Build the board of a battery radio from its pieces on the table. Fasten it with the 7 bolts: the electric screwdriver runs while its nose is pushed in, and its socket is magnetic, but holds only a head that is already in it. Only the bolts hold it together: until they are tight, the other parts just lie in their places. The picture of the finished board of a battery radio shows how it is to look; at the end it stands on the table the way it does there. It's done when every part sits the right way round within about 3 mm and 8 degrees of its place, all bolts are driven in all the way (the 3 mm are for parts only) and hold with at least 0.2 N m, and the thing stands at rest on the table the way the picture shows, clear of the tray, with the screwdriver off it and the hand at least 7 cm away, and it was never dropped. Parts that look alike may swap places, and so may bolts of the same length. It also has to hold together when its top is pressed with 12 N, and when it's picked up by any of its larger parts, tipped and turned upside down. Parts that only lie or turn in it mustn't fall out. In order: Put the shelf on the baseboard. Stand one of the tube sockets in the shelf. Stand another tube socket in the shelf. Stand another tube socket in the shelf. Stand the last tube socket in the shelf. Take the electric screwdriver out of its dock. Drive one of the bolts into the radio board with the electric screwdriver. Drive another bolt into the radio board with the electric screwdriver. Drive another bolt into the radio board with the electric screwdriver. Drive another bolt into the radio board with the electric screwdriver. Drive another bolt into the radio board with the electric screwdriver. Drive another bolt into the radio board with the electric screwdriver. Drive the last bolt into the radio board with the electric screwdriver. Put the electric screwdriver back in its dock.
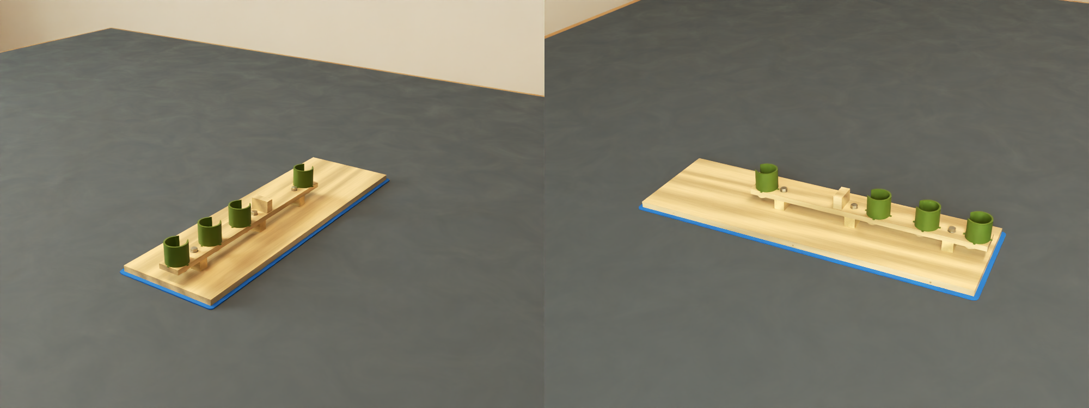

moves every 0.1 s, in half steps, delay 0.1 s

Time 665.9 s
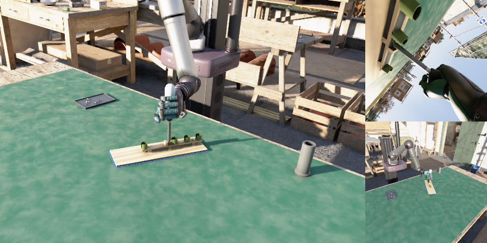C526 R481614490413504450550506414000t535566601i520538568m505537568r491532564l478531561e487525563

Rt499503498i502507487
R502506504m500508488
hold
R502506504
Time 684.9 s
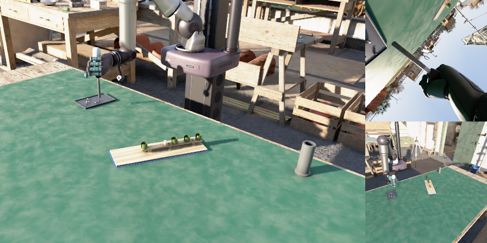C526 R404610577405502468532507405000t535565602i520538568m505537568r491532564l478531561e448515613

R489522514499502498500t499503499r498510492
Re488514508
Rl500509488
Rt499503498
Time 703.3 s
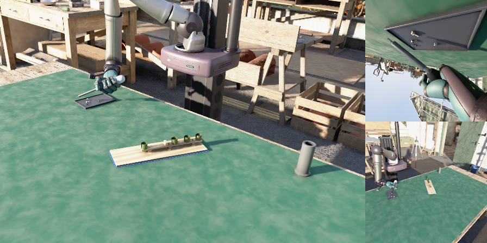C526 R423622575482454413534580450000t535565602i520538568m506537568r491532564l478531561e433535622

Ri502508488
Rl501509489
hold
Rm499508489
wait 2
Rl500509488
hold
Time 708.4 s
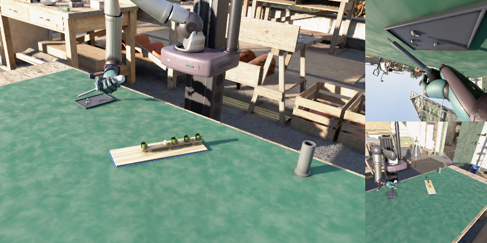C526 R423622575482454413534580450000t535565601i520538568m505537568r491532564l478531561e433535622

Rm500508489
hold
Rt499502499r498510491
hold
hold
hold
Rr499510491
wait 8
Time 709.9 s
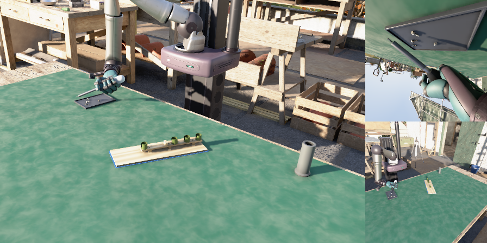C526 R423622575482454413534580450000t535565602i520538568m505537568r491532564l478531561e433535622

hold
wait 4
R507498496r499510491
R517494485
R529492469502500499500
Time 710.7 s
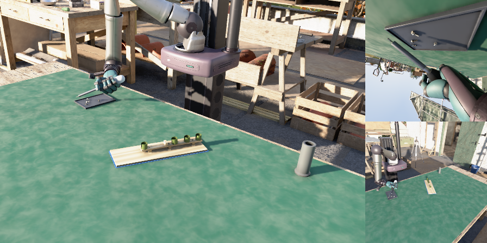C526 R423622575482454413534580450000t535565602i520538568m505537568r491532564l478531561e433535622

R543488453503500496500
R552484439503500494500
R562480423503500489500
R567474411502500486500
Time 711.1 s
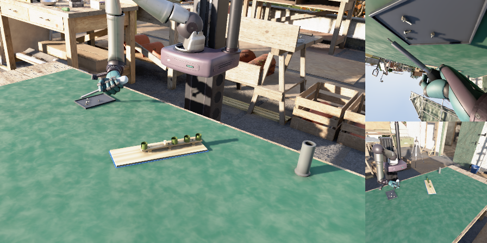C526 R428621569481454413535580451000t535565602i520538568m505537568r491532564l478531561e435533619

R570466401502502481500
R572460395503502476500
R572456391503504471500
R570458392504502469500m501508489
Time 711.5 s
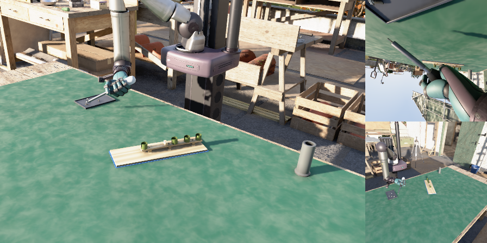C526 R438617554477456413541577451000t535565602i520538568m505537568r491532564l478531561e439528611

R568458393503504467500
R565458395502504465500
R561456396501504463500
R560456397503504462500
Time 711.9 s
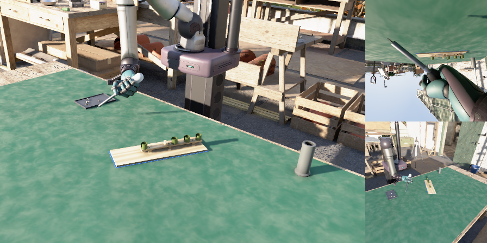C526 R447611537468462413552569450000t535565602i520538568m506537568r491532564l478531561e447521604

R559456395502504461500m500508489e544468477
R558458394503504458500
R553462394502504456500
R546464393501504454500m499508489
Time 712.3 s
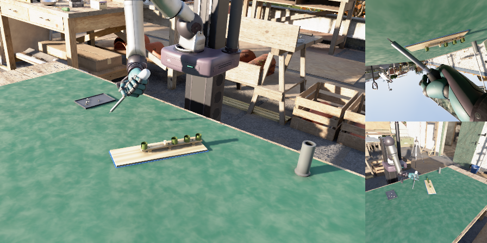C526 R456605521459470414564558449000t535565602i520538568m506537568r491532564l478531561e453516600

R544470394501504454500
R543472392500506453500
R542476393500506453500i500508488
R539482397500506453500t499502499e501522468
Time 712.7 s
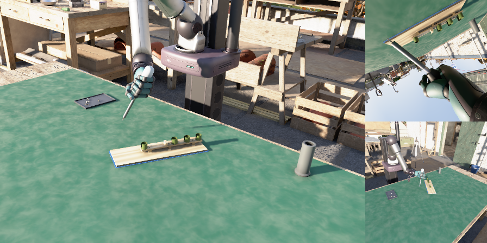C526 R462600504451481415575541447000t535565602i520538568m505537568r491532564l478531561e458515595

R535488403500504453500r500511492
R532496409499504455500l500508488
R527506421499504458500
R522518434500504464500i501507488
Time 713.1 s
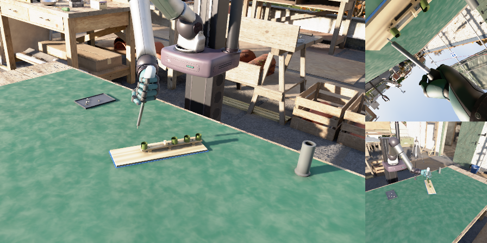C526 R468599488445493417581521445000t535565602i520538568m505537568r491532564l478531561e458518590

R515532454500502473500r499510491
R510542472
R505542488500500491500
R504534498
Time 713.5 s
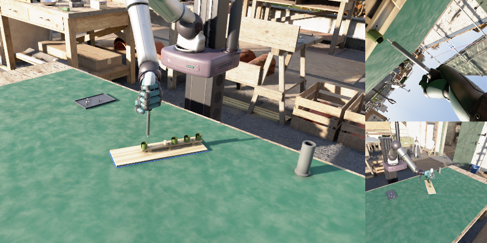C526 R471603479443501418582507443000t535565602i520538568m505537568r491532564l478531561e456525584

R501522502m500509489r498510492
Ri501507488
hold
hold
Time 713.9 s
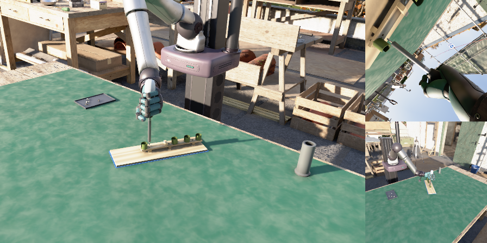C526 R471608478443502418582506443000t535565602i520538568m505537568r491532564l478531561e455529582

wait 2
Ri502507488
Rl501509488
Rr499510491
R500496504
hold
Rm501508489
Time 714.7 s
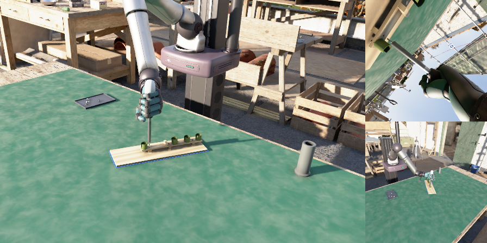C526 R471608478443502418582506443000t535565602i520538568m505537568r491532564l478531561e455530582

hold
Ri501508488
hold
Rm500508489
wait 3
Rt499503498m499508489
hold
hold
Ri501508488
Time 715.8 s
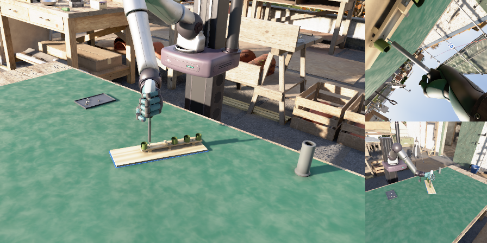C526 R471608478443502418582506443000t535565602i520538568m505537568r491532564l478531561e455529582

hold
hold
hold
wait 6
Rm500508489r499511492
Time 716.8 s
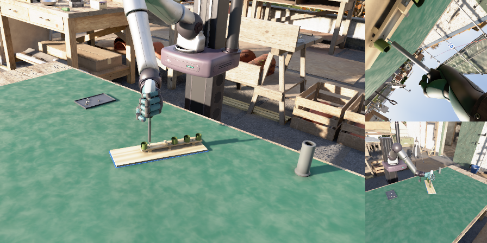C526 R471608478443502418582506443000t535565602i520538568m505537568r491532564l478531561e455529582

hold
Ri500508488
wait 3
Ri501508488
hold
Rr499510491
hold
hold
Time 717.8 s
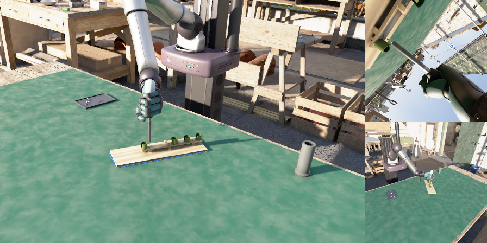C526 R471608478443502418582506443000t535565602i520538568m505537568r491532564l478531561e455529582

hold
hold
hold
Ri502508488
hold
Rt499503499
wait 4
Rm501508489
Ri501508488
hold
